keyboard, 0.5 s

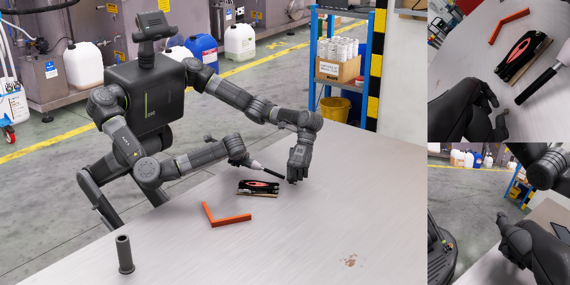R 9 961 1752, -22 95 22, 36 -13 92, 0, tips 55 100 78, 21 41 78, 5 39 78, -11 37 77, -29 50 79. L 237 959 1627, 0 100 0, 49 0 87, 6, tips 18 -32 106, 18 -62 107, 7 -43 74, -10 -41 66, -21 -39 59. Base. Camera 973, -2 44 90, 100 5 0

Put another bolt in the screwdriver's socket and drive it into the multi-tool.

L> f4 x1
